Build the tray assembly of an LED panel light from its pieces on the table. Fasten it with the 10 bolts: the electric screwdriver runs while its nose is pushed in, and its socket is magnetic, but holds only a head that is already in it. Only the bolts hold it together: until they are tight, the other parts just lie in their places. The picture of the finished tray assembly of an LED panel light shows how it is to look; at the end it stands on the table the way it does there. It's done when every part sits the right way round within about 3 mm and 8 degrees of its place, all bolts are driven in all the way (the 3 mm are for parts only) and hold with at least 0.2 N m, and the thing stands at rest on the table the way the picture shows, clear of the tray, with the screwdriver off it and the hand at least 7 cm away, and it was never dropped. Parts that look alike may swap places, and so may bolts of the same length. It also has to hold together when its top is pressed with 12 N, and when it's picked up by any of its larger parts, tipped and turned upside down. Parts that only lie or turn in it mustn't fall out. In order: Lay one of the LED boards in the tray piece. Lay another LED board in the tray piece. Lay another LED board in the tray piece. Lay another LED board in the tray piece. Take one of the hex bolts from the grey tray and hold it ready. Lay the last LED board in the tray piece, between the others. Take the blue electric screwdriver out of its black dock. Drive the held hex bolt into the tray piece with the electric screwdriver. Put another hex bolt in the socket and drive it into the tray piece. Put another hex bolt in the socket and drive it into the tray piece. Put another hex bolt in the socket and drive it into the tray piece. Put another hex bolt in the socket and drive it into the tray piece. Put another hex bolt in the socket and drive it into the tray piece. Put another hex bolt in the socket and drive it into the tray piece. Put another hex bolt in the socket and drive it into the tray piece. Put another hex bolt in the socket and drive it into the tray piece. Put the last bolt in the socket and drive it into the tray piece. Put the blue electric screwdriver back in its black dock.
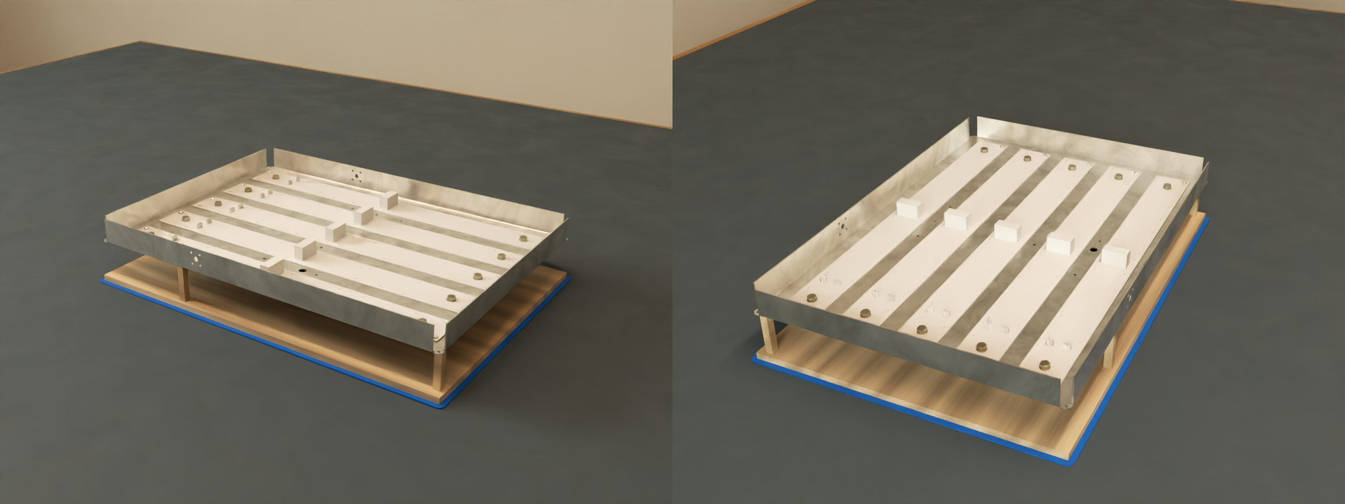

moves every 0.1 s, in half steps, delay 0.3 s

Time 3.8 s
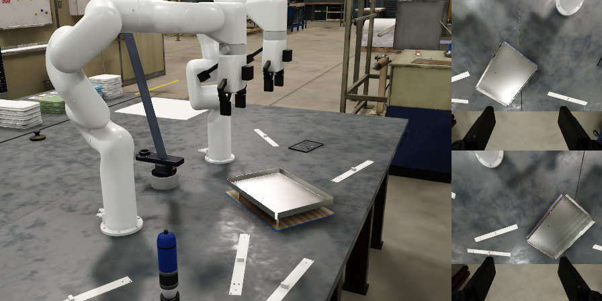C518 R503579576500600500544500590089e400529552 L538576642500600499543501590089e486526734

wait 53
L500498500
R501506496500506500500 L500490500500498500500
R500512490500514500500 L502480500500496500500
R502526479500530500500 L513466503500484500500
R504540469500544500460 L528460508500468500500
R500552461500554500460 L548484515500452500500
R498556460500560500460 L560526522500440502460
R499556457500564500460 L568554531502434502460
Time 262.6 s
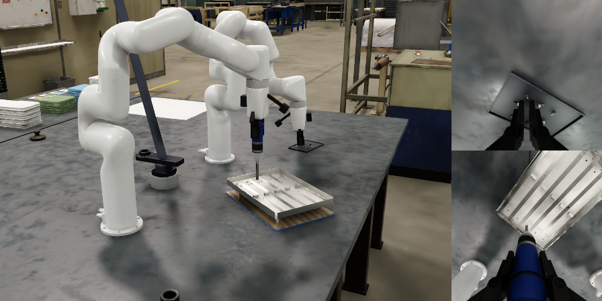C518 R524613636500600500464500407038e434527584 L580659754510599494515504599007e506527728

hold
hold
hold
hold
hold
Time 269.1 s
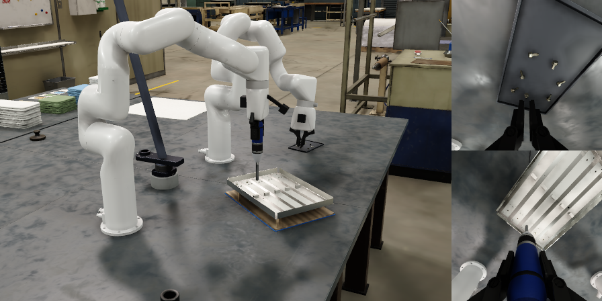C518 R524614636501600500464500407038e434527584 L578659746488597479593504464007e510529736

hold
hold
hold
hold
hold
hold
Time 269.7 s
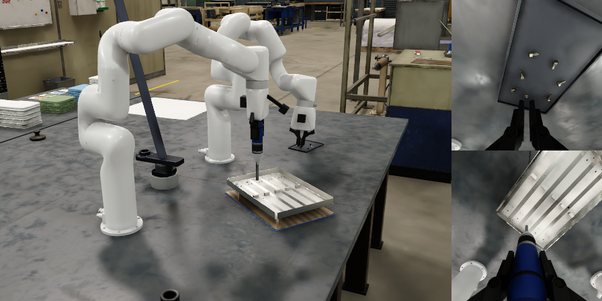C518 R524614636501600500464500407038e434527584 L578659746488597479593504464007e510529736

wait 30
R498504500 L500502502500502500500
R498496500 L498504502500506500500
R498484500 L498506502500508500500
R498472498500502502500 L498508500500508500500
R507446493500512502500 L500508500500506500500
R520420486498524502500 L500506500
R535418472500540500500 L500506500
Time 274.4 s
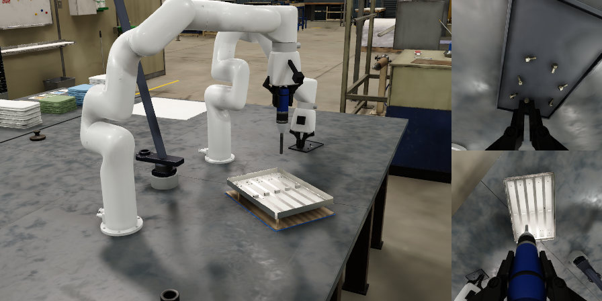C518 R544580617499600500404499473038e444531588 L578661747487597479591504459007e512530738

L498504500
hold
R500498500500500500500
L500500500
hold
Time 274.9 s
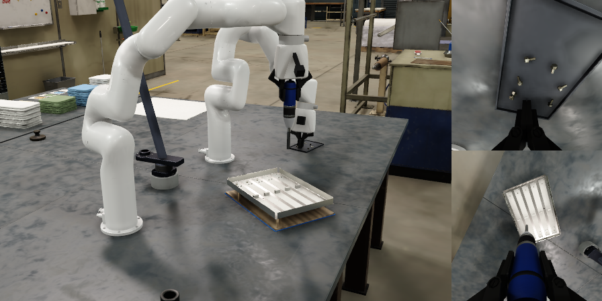C518 R547577614500600500401500485038e446532589 L578661747487597480591504459000e512530738

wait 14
L500500500500500500514
L500500500500500500509
L500498500
hold
hold
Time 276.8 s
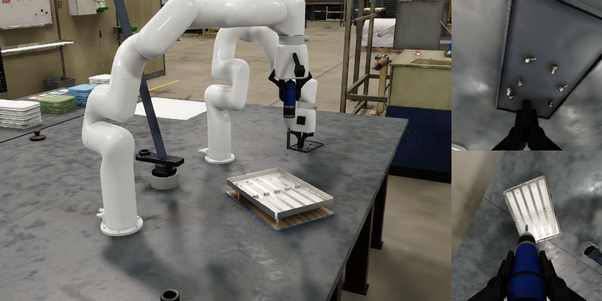C518 R547577614500600500401500485038e446532589 L578661747487597480591504459001e512530738

L500498500
L500496500
L500492500
L500488500
L500490500
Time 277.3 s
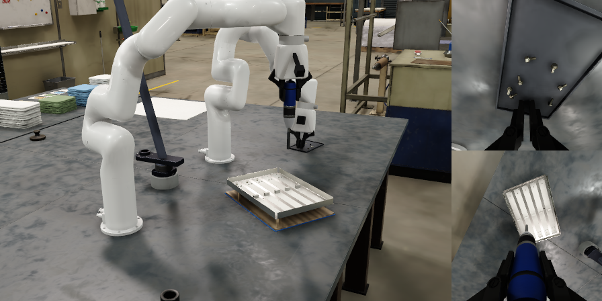C518 R547577614500600500401500485038e446532589 L578661747487597479591504459008e511530737

hold
L500500500
hold
hold
hold
hold
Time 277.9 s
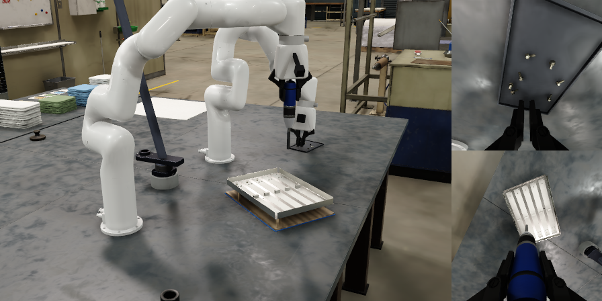C518 R547577614500600500401500485038e446532589 L578659747487597479591504459008e511529736

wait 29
L500498500500502500500
L500492500502506498500
L503486504502516498500
L508490509504530497500
L515496513505544497506
L519498514507554494500
L518498519507560493500
L518500519504562491500
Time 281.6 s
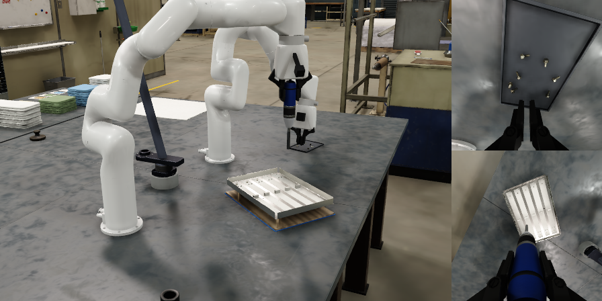C518 R547577614500600500401500485038e446532589 L579657748486598483584503445008e511529735

L520500516504562491500
L520500516504562491500
L520500518502562489500
L520500518500562490500e499504515
L520500518500562490500
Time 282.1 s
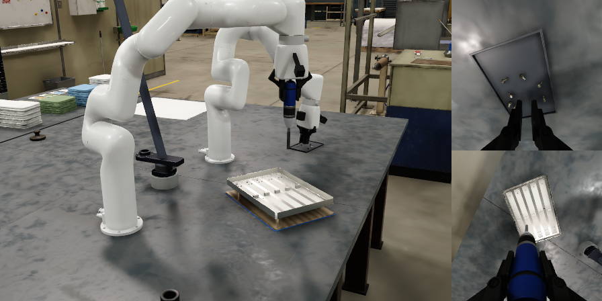C518 R547577614500600500401500485038e446532589 L584657753487599496543502410014e512530737

L520500516500562490500
L520500516498560490500
L518500517498558490500
L515502511496548493500
L507510507497530496500
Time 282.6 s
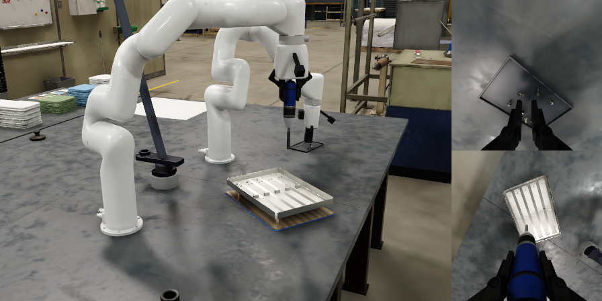C518 R547577614500600500401500485038e446532589 L589657757496600501487501401014e512531740

L502516502500514498500
L502512500
hold
hold
hold
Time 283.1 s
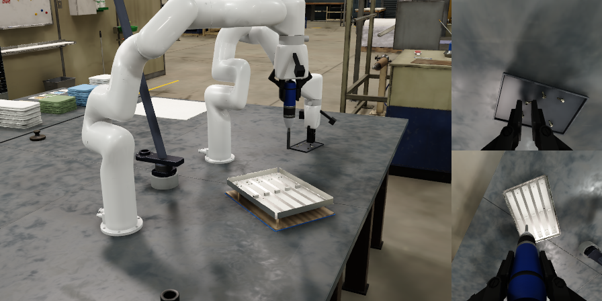C518 R547577614500600500401500485038e446532589 L592659760500600500459500409014e513532743

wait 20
L498502500
L498504502
L498506502
L500506502
L503504505
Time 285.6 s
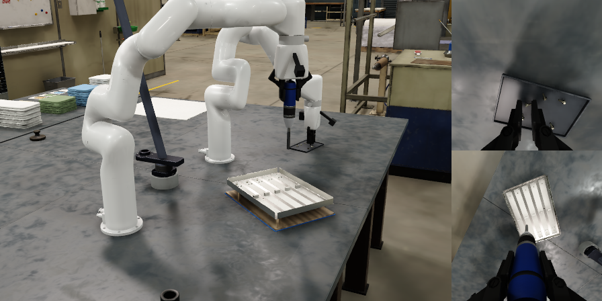C518 R547577614500600500401500485038e446532589 L592660760500600500459501409014e513532743

L504502511
L507500515
L507502515
L508502519
L508498521
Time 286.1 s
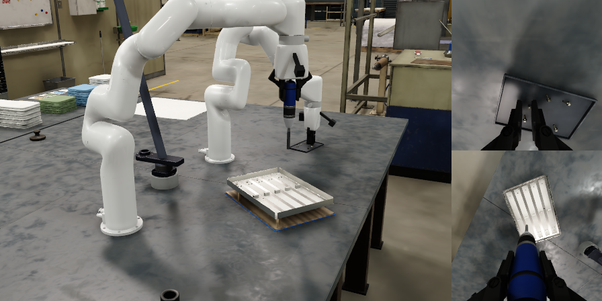C518 R547577614500600500401500485038e446532589 L592661761500600501459501409014e514533745

L508498517
L505498515
L502494508
L498488502
L501478496
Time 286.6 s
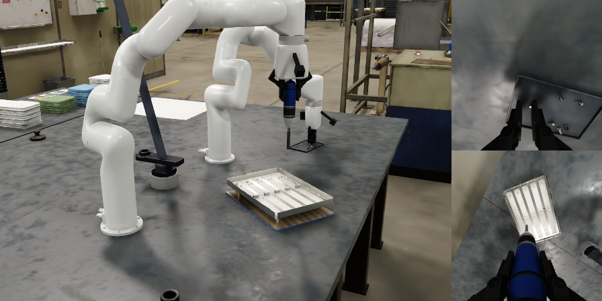C518 R547577614500600500401500485038e446532589 L594661766500600500459500409014e515535747

L501470496e484490491
L502470498
L498476500
L500488498498500500500
hold
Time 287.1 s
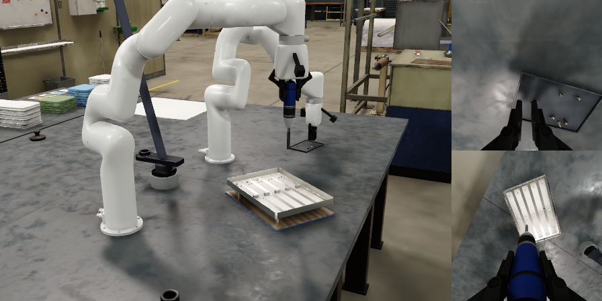C518 R547577614500600500401500485038e446532589 L594655766500600501459501409014e512533745

hold
L500500500
hold
hold
hold
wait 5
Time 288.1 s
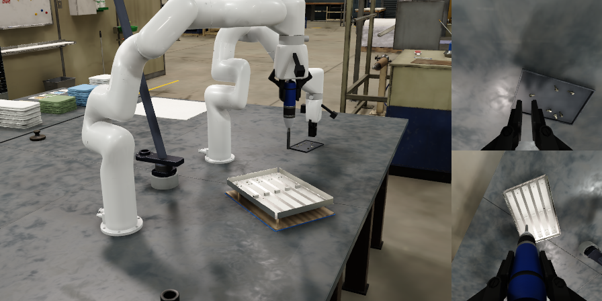C518 R547577614500600500401500485038e446532589 L594653766500600500459500409014e511532744

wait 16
L500500500500494500500
L498502500500486502495
L498502498502472502500
L497504496502458502500
L496504493503448504500
L494506493501442504500
L496504493501438504500
L497504495501438504500
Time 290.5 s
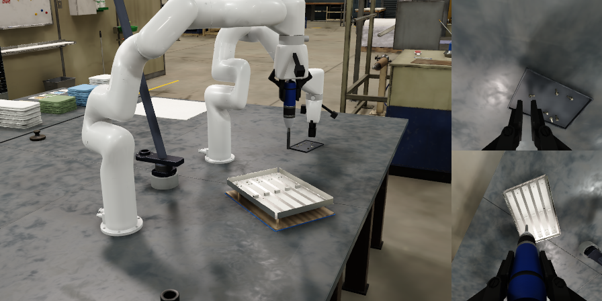C518 R547577614500600500401500485038e446532589 L594654766499600501482501402008e512532743

L498504492501438504500
L498506490501438506500
L496506493501440506500
L498506492499438504500
L497508495499438504500
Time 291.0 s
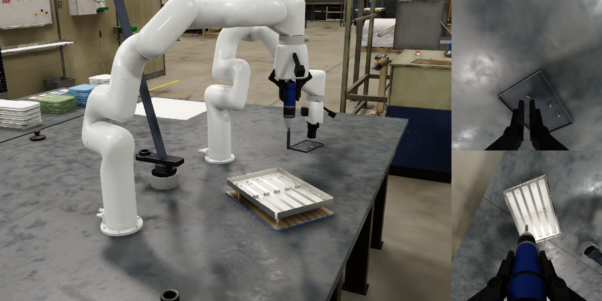C518 R547577614500600500401500485038e446532589 L593655763495600500537502407008e515532741

L498510490499438504500e506504507
L496508491499442504500
L498504492498450502500
L499508496498466500500
L498512500498484500500
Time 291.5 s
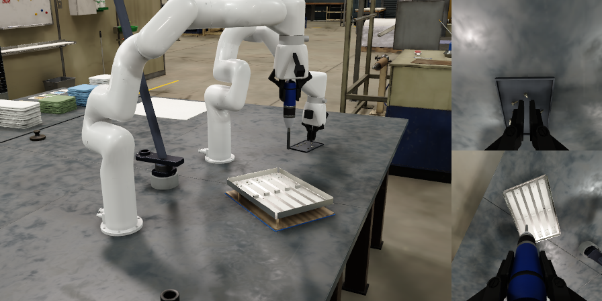C518 R547577614500600500401500485038e446532589 L593657761492600495581504441008e516533741

L498510500498494500500
hold
hold
hold
hold
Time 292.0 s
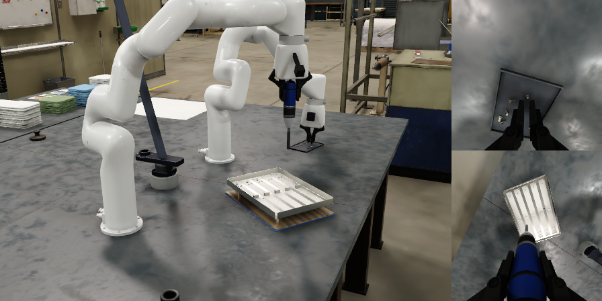C518 R547577614500600500401500485038e446532589 L592659761492599492591504460008e517533742

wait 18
L500502500
L500506498500502500500
L500508498
L500508498
L500506498
L500508498
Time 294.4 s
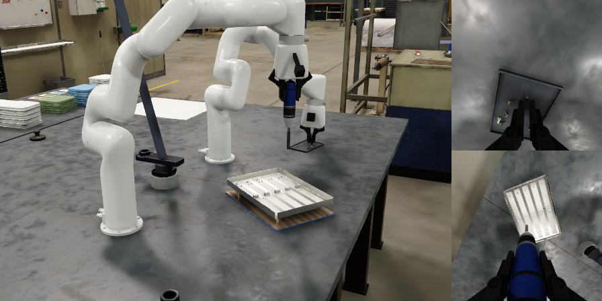C518 R547577614500600500401500485038e446532589 L592660760492599492591504458008e517534742

L500506500
L500506500
hold
hold
L498502500500500500492
